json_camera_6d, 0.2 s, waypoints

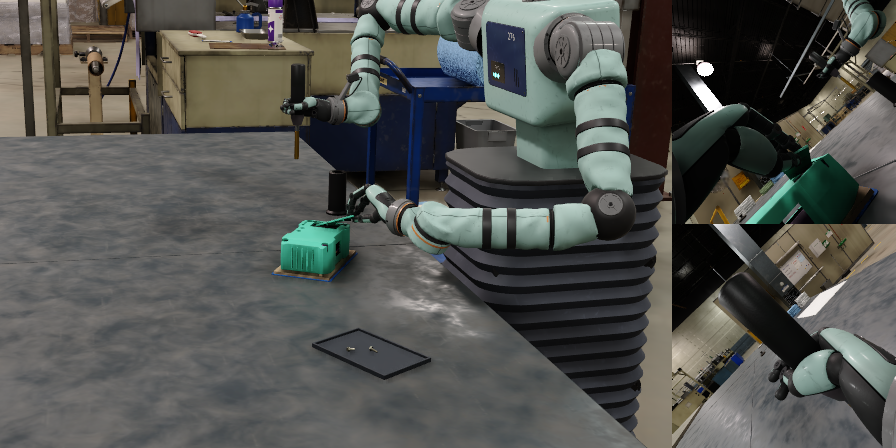R -108 -252 2119, -50 19 -84, -86 -13 49, 0, tips 12 50 96, 18 37 102, 3 26 98. L 36 -18 1809, -59 38 71, 37 91 -17, 0, tips 13 -33 104, 21 -42 105, 5 -43 105. Base. Camera 566, 3 -96 -27
{"right": {"position": [-0.108, -0.252, 2.119], "rotation": [0.015, -0.973, -0.231, -0.865, -0.128, 0.485], "gripper": 0.000, "thumb": [0.012, 0.050, 0.096], "index": [0.018, 0.037, 0.102], "middle": [0.003, 0.026, 0.098]}, "left": {"position": [0.036, -0.018, 1.809], "rotation": [0.716, -0.167, 0.678, 0.375, 0.911, -0.170], "gripper": 0.000, "thumb": [0.013, -0.033, 0.104], "index": [0.021, -0.042, 0.105], "middle": [0.005, -0.043, 0.105]}, "base": [0.000, 0.000, 0.000]}

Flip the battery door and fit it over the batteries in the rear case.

{"right": {"position": [-0.108, -0.252, 2.118], "rotation": [0.013, -0.972, -0.234, -0.865, -0.128, 0.485], "gripper": 0.000, "thumb": [0.013, 0.062, 0.090], "index": [0.015, 0.026, 0.095], "middle": [0.003, 0.023, 0.096]}, "left": {"position": [0.036, -0.003, 1.813], "rotation": [0.716, -0.171, 0.677, 0.381, 0.908, -0.173], "gripper": 0.000, "thumb": [0.015, -0.044, 0.101], "index": [0.018, -0.036, 0.103], "middle": [0.004, -0.038, 0.102]}, "base": [0.000, 0.001, 0.000]}
